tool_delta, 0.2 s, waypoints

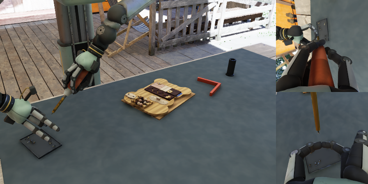R -338 548 743, 60 71 37, 52 0 -85, 0, tips 0 -8 129, 23 95 136, 0 6 130, -23 96 135. L -242 446 811, -54 77 -35, 65 64 41, 27, tips 0 15 144, 23 0 146, 0 -30 147, -23 0 146. Base. Camera 644, 0 50 87, 100 0 0

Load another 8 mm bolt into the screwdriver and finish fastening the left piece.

R493497501500490511507t500496500i500505495m500506501r500503498 L518557439500500500485t500483492i500500500m500527491r500500500 B500500500
